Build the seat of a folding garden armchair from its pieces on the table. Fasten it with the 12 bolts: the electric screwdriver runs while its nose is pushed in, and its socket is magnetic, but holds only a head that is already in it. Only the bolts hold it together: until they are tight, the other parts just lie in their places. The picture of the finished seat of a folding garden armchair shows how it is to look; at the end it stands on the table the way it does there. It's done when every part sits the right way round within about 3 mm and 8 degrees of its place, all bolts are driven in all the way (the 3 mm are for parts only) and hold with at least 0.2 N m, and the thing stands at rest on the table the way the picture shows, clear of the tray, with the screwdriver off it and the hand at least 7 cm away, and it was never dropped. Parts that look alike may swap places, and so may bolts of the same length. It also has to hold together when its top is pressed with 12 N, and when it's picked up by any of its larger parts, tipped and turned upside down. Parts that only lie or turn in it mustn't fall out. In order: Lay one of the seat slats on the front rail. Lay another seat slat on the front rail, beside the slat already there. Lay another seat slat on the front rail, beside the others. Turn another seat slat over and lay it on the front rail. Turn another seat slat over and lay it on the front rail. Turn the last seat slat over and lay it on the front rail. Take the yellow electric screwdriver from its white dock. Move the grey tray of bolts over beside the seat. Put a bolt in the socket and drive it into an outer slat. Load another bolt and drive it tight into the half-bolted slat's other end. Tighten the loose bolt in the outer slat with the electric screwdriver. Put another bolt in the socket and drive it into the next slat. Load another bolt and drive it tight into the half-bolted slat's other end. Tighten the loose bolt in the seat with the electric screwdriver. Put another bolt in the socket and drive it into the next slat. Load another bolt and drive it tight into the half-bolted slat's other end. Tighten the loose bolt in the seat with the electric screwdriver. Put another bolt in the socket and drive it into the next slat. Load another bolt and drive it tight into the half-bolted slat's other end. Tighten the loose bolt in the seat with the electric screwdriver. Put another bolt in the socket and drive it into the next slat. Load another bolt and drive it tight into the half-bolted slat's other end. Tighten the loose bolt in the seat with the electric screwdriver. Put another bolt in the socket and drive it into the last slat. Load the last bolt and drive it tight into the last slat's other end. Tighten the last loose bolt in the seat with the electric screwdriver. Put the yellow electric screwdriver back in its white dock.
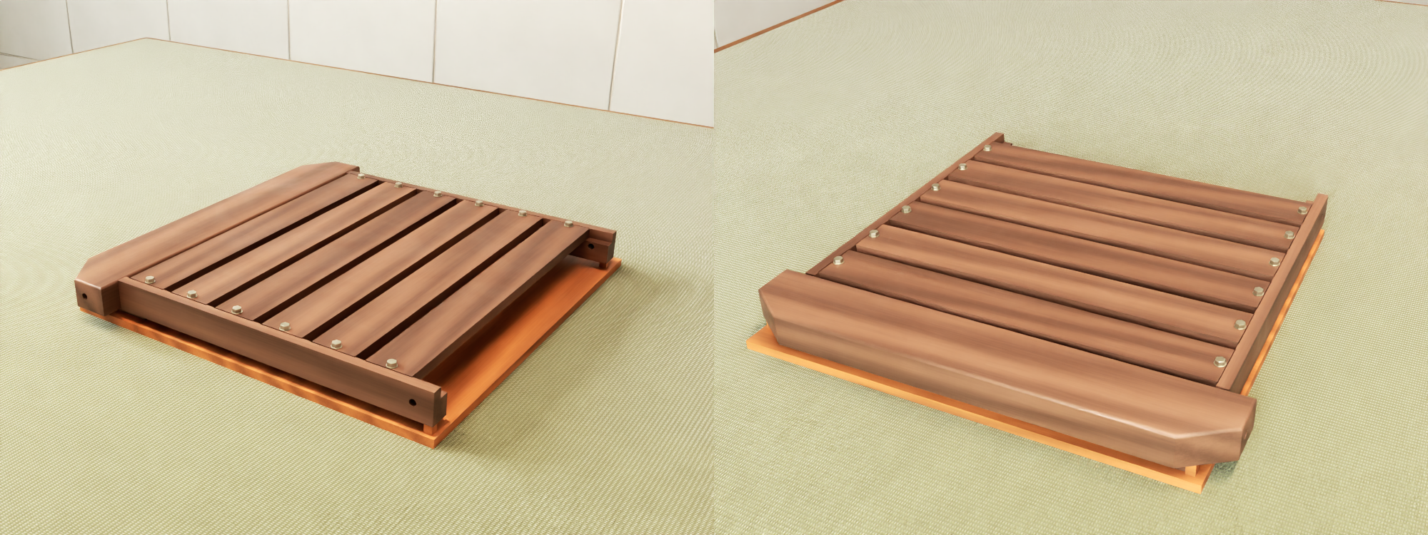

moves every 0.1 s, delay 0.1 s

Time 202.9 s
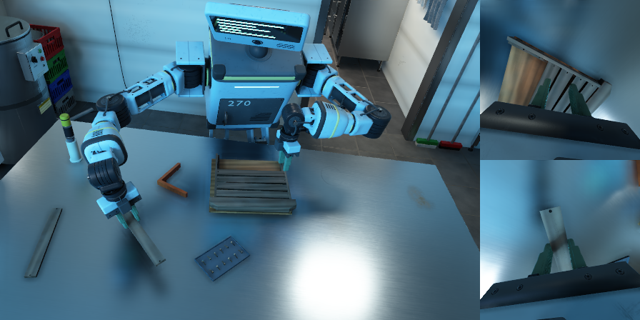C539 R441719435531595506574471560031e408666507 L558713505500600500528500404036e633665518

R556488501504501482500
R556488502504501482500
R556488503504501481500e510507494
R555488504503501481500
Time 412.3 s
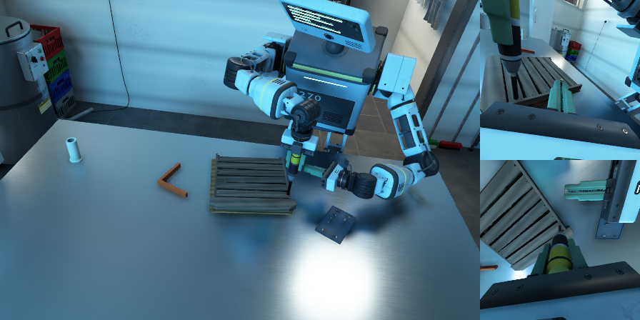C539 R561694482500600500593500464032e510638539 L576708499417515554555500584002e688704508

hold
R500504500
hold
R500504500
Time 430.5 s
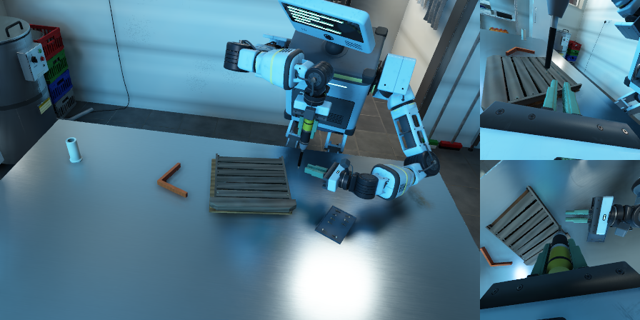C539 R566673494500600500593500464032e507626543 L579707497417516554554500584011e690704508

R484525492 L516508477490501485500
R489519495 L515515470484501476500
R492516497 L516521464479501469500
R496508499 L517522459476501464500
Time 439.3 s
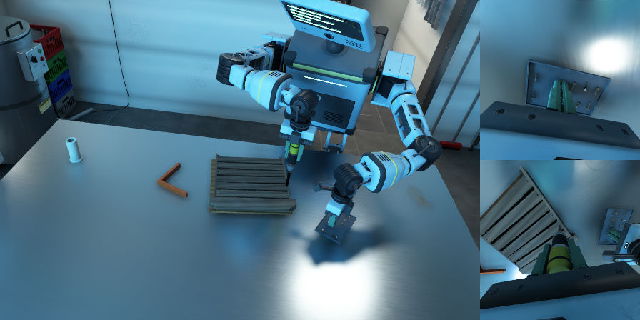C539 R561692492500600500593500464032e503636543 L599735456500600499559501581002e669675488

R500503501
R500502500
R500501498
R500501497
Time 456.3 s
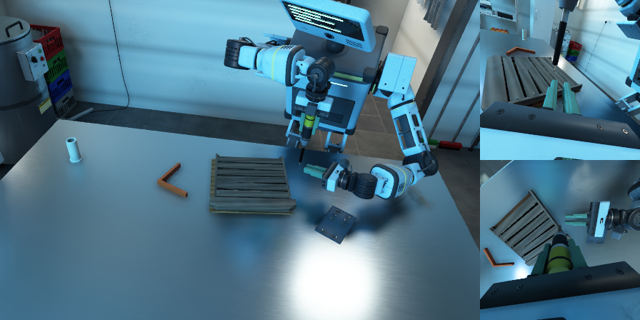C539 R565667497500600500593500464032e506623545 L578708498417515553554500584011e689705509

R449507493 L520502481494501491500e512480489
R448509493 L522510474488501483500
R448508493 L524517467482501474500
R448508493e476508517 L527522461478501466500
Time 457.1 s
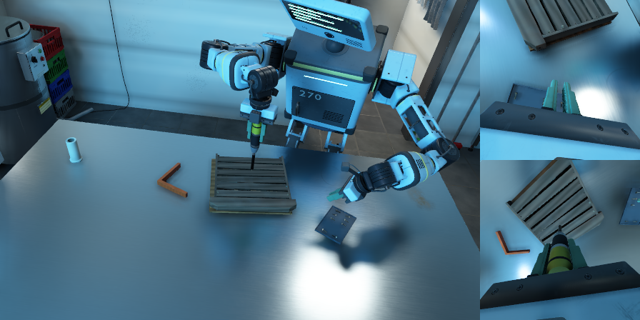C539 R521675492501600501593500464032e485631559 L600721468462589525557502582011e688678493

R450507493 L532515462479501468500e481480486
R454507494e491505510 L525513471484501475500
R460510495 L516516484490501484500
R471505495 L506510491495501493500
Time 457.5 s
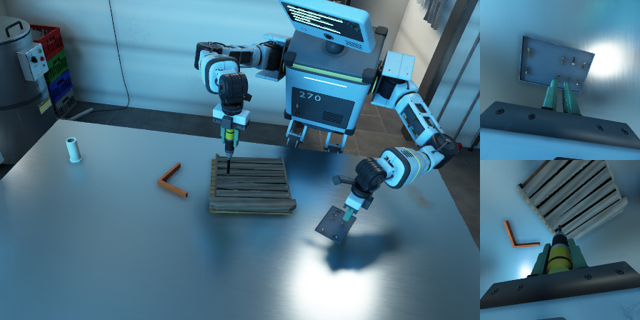C539 R501679489501600500593499464032e481634563 L611727455498600501558501581011e682672488

R482511498 L502509498
R491511499
R497506500
L500500501
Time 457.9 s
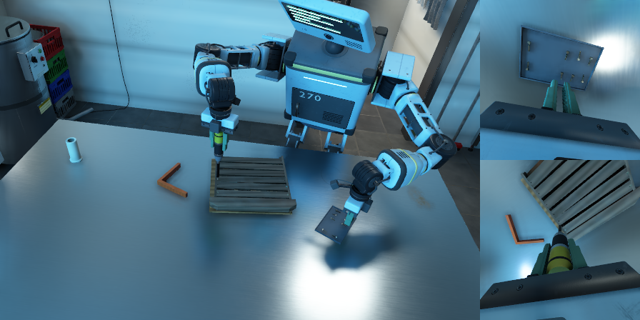C539 R496683489500600500593500464032e480636563 L612729454500600500559500581011e681673488

hold
R501499500
hold
hold
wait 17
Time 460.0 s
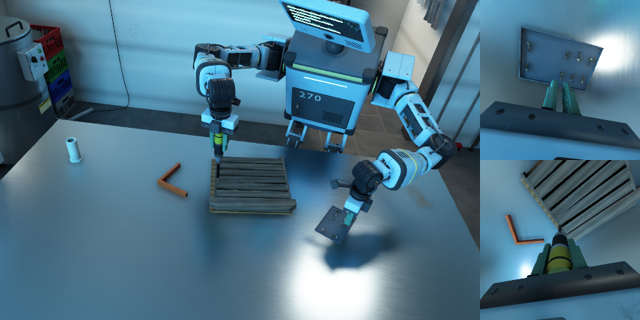C539 R496683489500600500593500464032e480636563 L612729454500600500559500581011e681673488

hold
hold
hold
hold
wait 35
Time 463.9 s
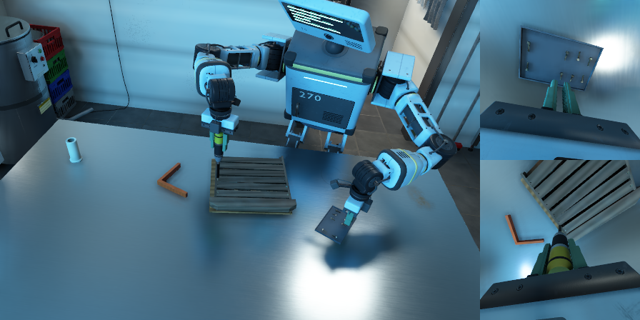C539 R496683489500600500593500464032e480636563 L612729454500600500559500581011e681673488

hold
hold
hold
hold
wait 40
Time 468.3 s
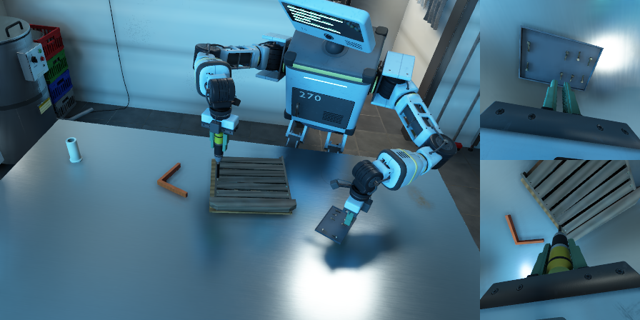C539 R496683489500600500593500464032e480636563 L612729454500600500559500581011e681673488

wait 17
R500501501 L500501500
R500507504 L499505501
R500513507 L498509501
R500515506 L498511501
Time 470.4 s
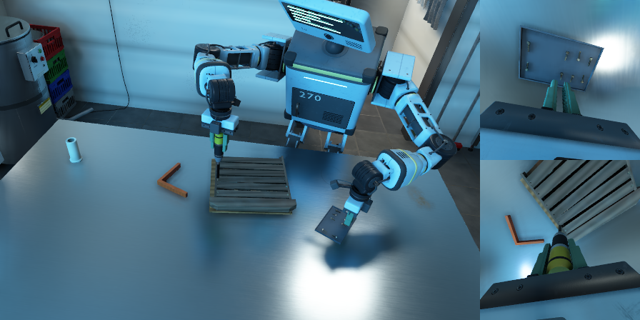C539 R496686490500600500593500464032e479638565 L611731454500600500559500581011e680674489

R501513503 L499511501
R501509501 L500509501
R501505500 L500507500499500500500
R500502500
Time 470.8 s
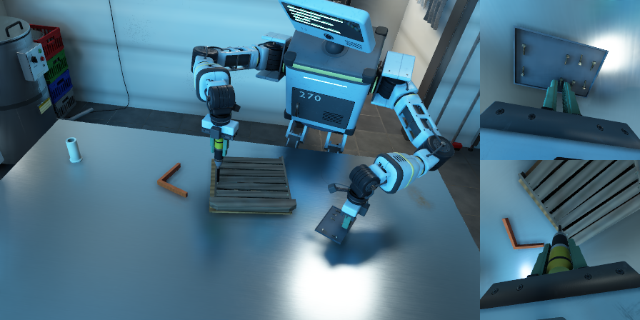C539 R497691491500600500593500464032e478640565 L611735455500600500559500581011e680676489

hold
hold
L500501501500500500497
L500501501500500500497
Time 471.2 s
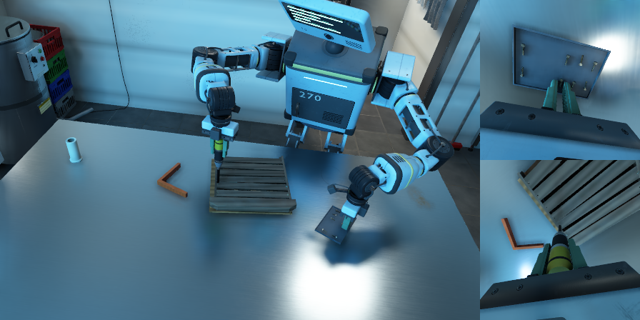C539 R497691491500600500593500464032e478640565 L611735455500600499559501581011e680676489

L499501500500500500497
L499501500500500500497
hold
hold
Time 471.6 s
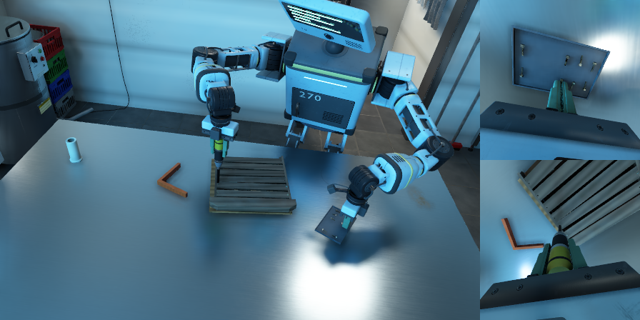C539 R497691491500600500593500464032e478640565 L611735455500600499559500581002e680676489

hold
L500501500500500500497
hold
hold
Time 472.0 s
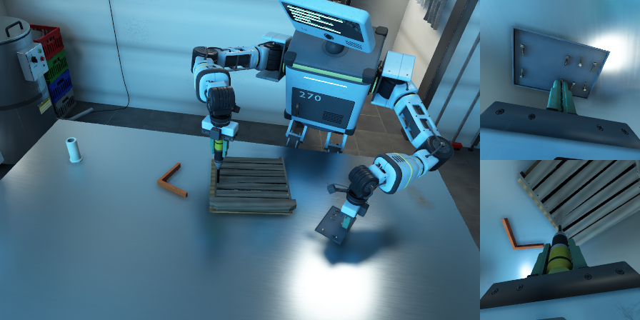C539 R497691491500600500593500464032e478640565 L611735455500600499559500581002e680676489

L500501500500500500504
hold
hold
hold
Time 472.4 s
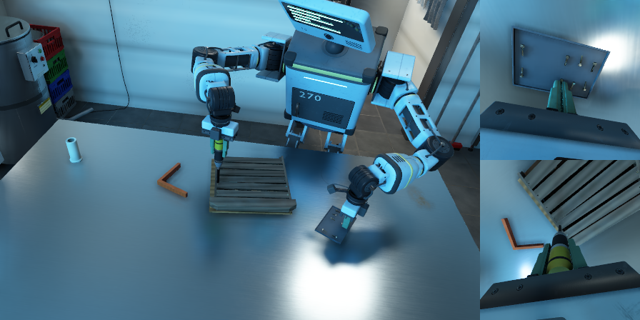C539 R497691491500600500593500464032e478640565 L611735455500600499559500581002e680676489

hold
hold
R500501499
R500502498
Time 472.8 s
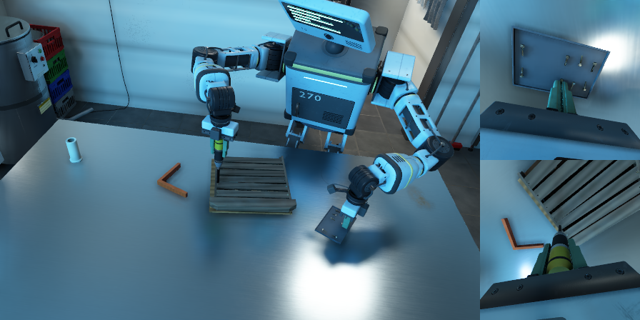C539 R497691491500600500593500464032e478641565 L611735455500600499559500581002e680676489

R500503498
R500502499e500498500
R500501498 Le500498500
R501500497
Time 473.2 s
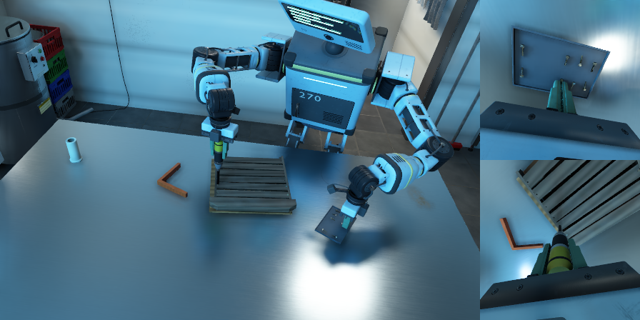C539 R497692490500600500593500464032e479640565 L611735455500600500559500581002e680676489

R501500496
R500501498
R500500500
R499500502
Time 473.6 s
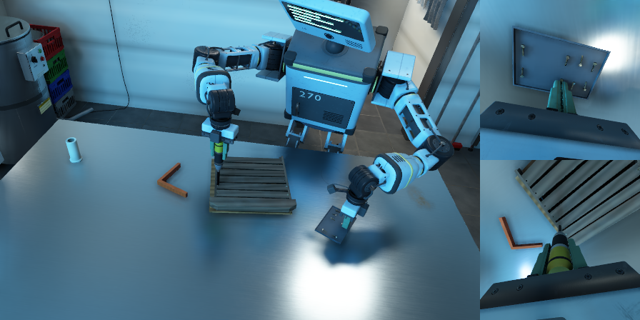C539 R497692489500600500593500464032e479640564 L611735455500600499559501581002e680675489

hold
R500500501
hold
hold
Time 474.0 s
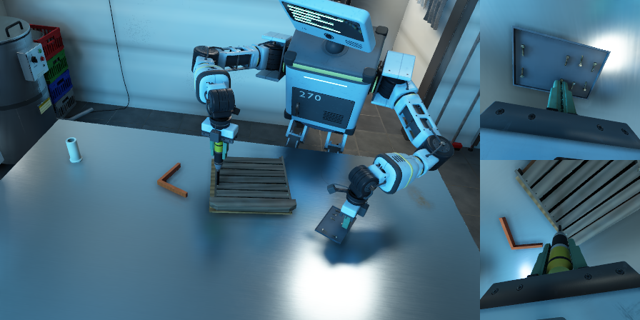C539 R497692490500600500593500464032e479640564 L611735455500600499559501581002e680675489

hold
R500500500
hold
hold
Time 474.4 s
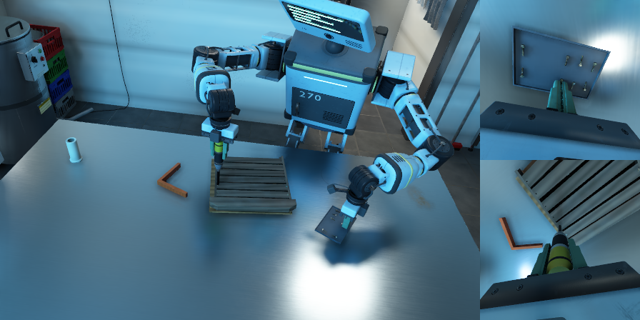C539 R497692490500600500593500464032e479640564 L611735455500600499559501581002e680675489

hold
hold
hold
hold
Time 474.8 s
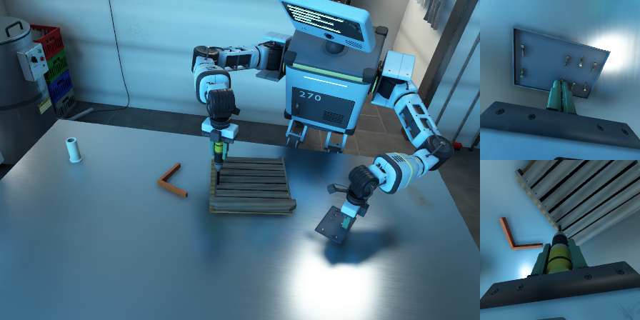C539 R497692490500600500593500464032e479640564 L611735455500600499559501581002e680675489

hold
hold
hold
hold
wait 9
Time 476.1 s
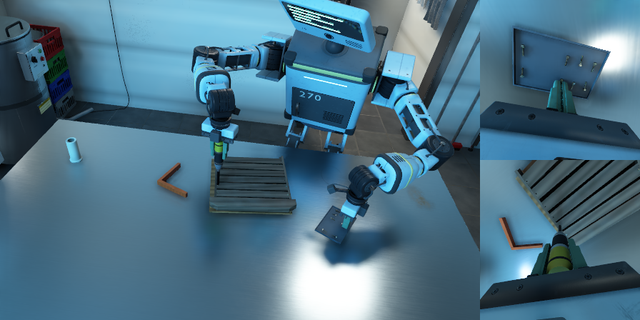C539 R497692490500600500593500464032e479640564 L611735455500600499559501581002e680675489

hold
hold
hold
hold
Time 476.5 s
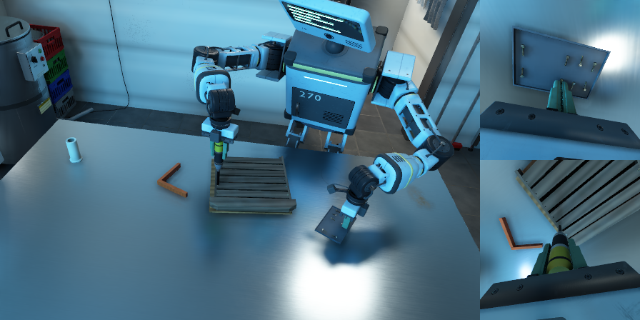C539 R497692490500600500593500464032e479640564 L611735455500600499559501581002e680675489

R500503500
R500506500
hold
R500505500
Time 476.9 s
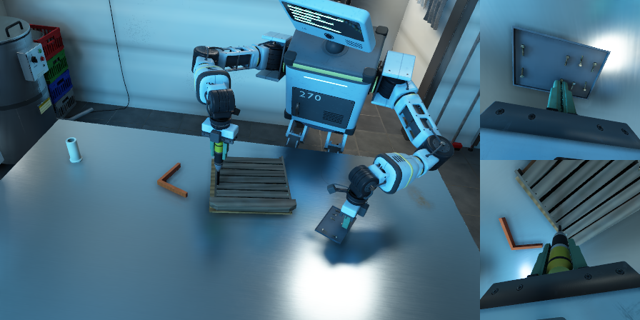C539 R497693490500600500593500464032e479640564 L611735455500600499559501581002e680675489

hold
hold
hold
hold
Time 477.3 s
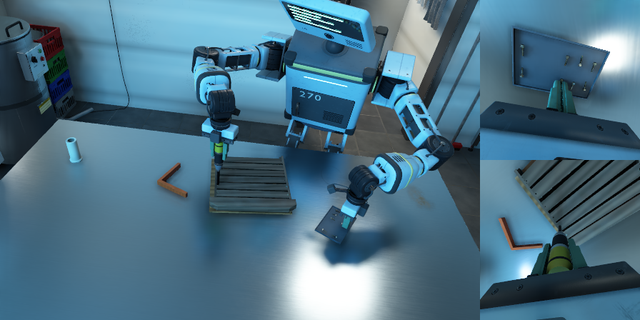C539 R497693490500600500593500464032e479640564 L611735455500600499559501581002e680675489

hold
hold
hold
hold
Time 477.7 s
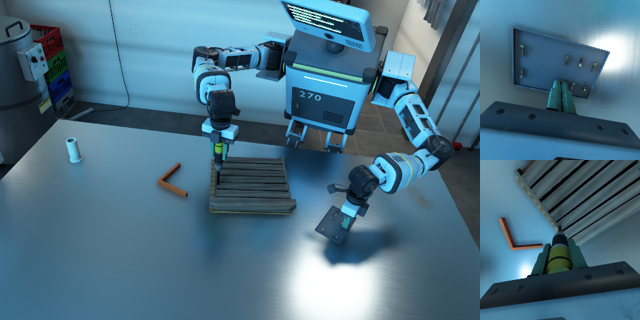C539 R497693490500600500593500464032e479640564 L611735455500600499559501581002e680675489

hold
hold
hold
hold
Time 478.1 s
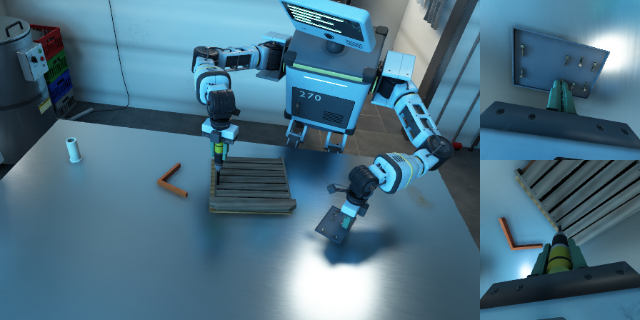C539 R497693490500600500593500464032e479640564 L611735455500600499559501581002e680675489

hold
hold
L500498500
R500504500 L500491500
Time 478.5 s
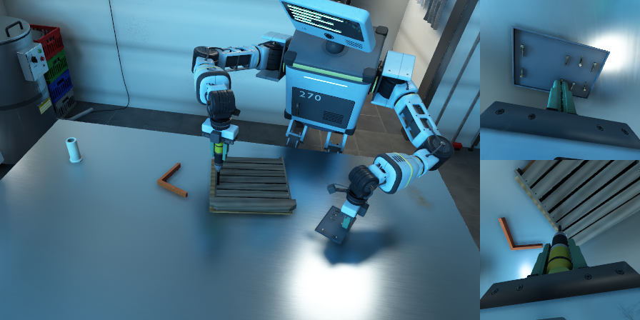C539 R497693490500600500593500464032e479640564 L611735455500600499559501581002e680675489

L497483502502500503500
L488479511507499510500
R500505500 L478479523512499518500
L469481534517499526500
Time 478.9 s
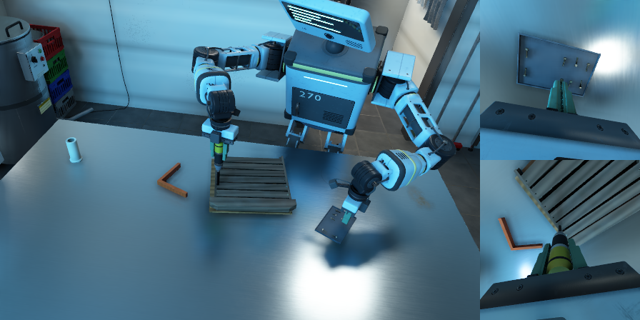C539 R497693490500600500593500464032e479640564 L607728458490599506558501581002e682675490

L463482541521499531500
L462481544523499534500e515523514
L463480545523499535500
L465478545523499535500
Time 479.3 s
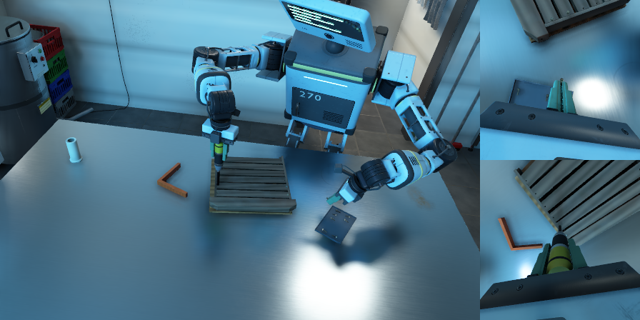C539 R497694490500600500593500464032e479640564 L593720476449579534557502582002e689684495

R500505501 L467478544523499535500
L470478540522499532500
L476481534519499528500
L483486524514499520500
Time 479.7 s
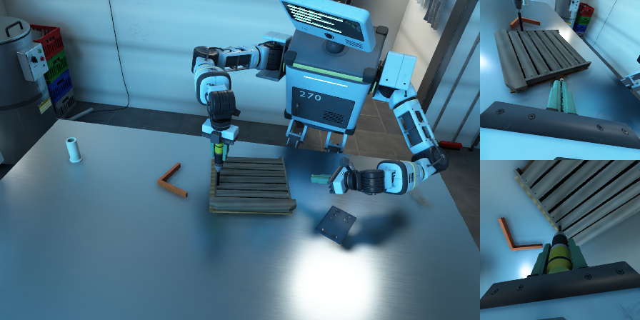C539 R497694490500600500593500464032e479640565 L580710494421534552555501583002e689700505

L490492515509499513500
R500505500 L495496507
L498500502501500502500
hold
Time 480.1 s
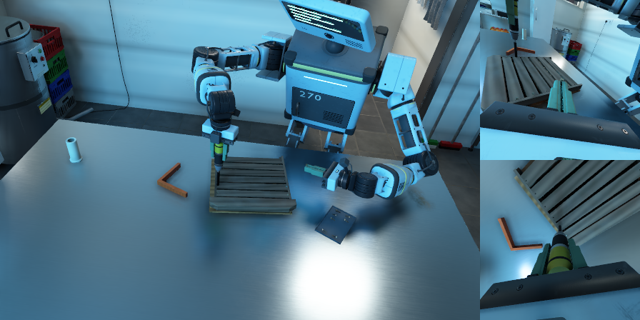C539 R497694490500600500593500464032e479640565 L576707499417515553554500584002e688705509

L500501500
hold
R500505500
hold
